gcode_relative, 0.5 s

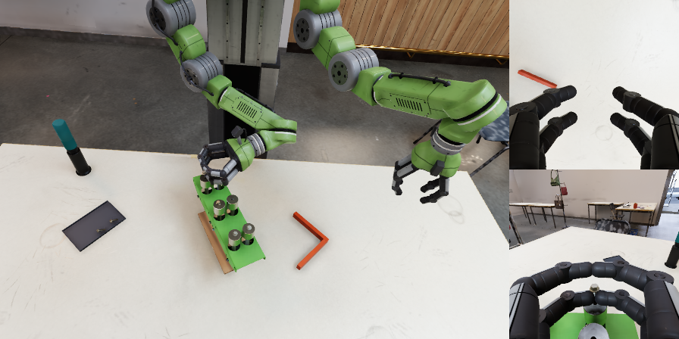R 439 -84 969, 49 -85 -19, -87 -50 0, 0, tips 18 -7 128, 18 5 127, -18 8 129, -18 -7 129. L 499 442 1019, 0 0 -100, 35 94 0, 42, tips 18 29 147, 18 -29 147, -18 -29 146, -18 29 147. Base. Camera 970 25 1591, -66 4 -75, -2 100 7

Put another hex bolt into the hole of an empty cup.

T1 G91 G1 X0.1 Y-0.8 Z-5.0
T2 G91 G1 X0.0 Y0.0 Z0.0 A0.0 B0.0 C0.0 S41.6
